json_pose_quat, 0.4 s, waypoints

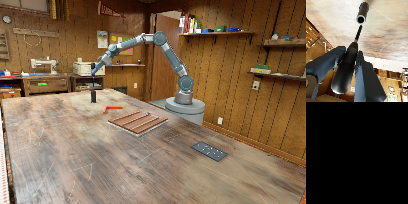R 631 -467 1017, 64 -20 -74, 30 95 -1, 31. Base. Camera 1193 897 1213, -64 -71 -28, -75 65 7
{"arm": {"position": [0.631, -0.467, 1.017], "rotation": [0.354, 0.140, 0.923, -0.057], "gripper": 0.031}, "base": [0.000, 0.000, 0.000]}

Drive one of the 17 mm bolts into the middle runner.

{"arm": {"position": [0.624, -0.327, 1.045], "rotation": [0.306, 0.052, 0.950, -0.017], "gripper": 0.021}}
